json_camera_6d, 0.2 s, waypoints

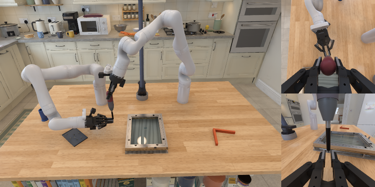R -200 172 1104, 96 -1 27, 24 50 -83, 14. L -181 5 1010, -40 78 47, 1 -51 86, 34. Camera 798, -2 -86 -52
{"right": {"position": [-0.200, 0.172, 1.104], "rotation": [0.126, -0.865, -0.486, 0.244, 0.502, -0.830], "gripper": 0.014}, "left": {"position": [-0.181, 0.005, 1.010], "rotation": [-0.916, -0.349, -0.200, 0.009, -0.514, 0.857], "gripper": 0.034}}

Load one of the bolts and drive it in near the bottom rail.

{"right": {"position": [-0.200, 0.173, 1.104], "rotation": [0.126, -0.865, -0.487, 0.243, 0.502, -0.830], "gripper": 0.014}, "left": {"position": [-0.181, 0.002, 1.009], "rotation": [-0.915, -0.352, -0.200, 0.009, -0.513, 0.859], "gripper": 0.000}}
